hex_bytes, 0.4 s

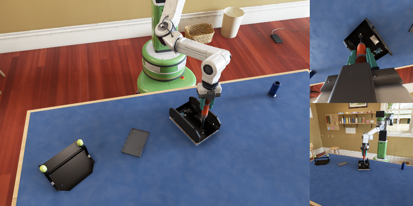R 235 873 744, 2 100 -9, -100 1 -9, 30. Base. Camera 1819, 0 75 66, 100 0 0

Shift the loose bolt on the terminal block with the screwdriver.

7FE7FC84B80780B7FDFFF800800800
